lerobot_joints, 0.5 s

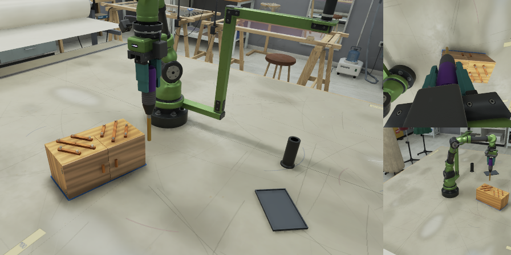R joints 31 12 68 90 -42 102 -85, 330 169 1060, 1 2 -100, 100 0 1, 37. Camera 879 607 1348, -75 -42 -51, -52 85 6
{"j1.pos": 31.5, "j2.pos": 12.1, "j3.pos": 67.7, "j4.pos": 90.2, "j5.pos": -42.0, "j6.pos": 101.7, "j7.pos": -84.8, "grip.pos": 39}

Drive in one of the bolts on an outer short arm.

{"j1.pos": 44.0, "j2.pos": 4.6, "j3.pos": 63.9, "j4.pos": 91.2, "j5.pos": -36.4, "j6.pos": 104.2, "j7.pos": -97.7, "grip.pos": 29}
